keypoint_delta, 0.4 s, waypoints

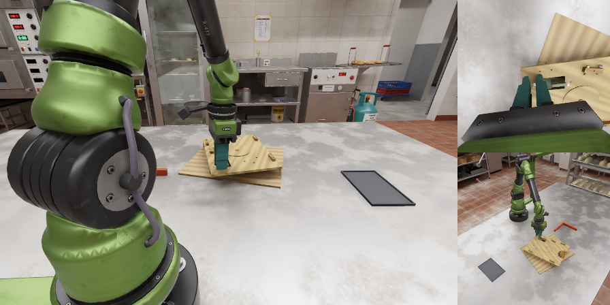R -24 260 490, -5 100 -2, -25 0 97, 15. Camera 314, -1 43 90, 100 1 0

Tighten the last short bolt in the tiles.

R499503499
